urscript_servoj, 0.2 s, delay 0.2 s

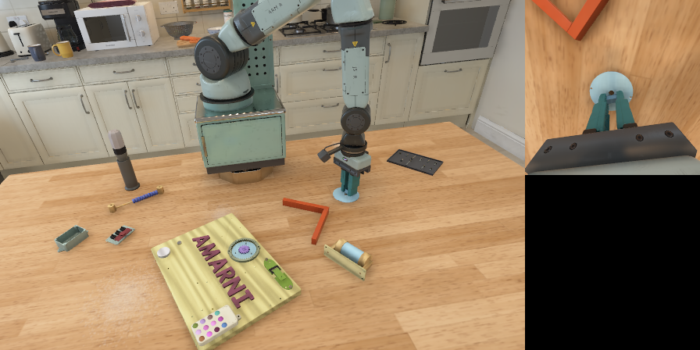R joints -54 54 1 121 -12 5 -45, 222 285 23, 0 0 -100, -93 -38 0, 17. Camera 945 -31 575, -84 8 -54, 13 99 -7
servoj([-0.9368, 0.9398, 0.0237, 2.1106, -0.2178, 0.0902, -0.7896])
rq_move(209)

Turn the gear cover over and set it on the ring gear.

servoj([-0.8141, 0.8064, 0.0274, 2.2132, -0.1784, 0.1191, -0.7552])
rq_move(229)
